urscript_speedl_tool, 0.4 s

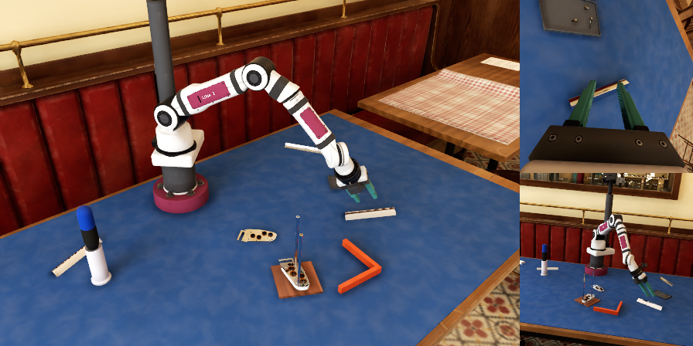R 309 748 1084, 48 79 38, 88 -42 -23, 40. Camera 804, 0 52 85, 100 0 0

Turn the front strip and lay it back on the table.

speedl(in_tool([-0.010, -0.004, -0.006, 0.24, 0.09, -0.66]), a=5)
rq_move(128)
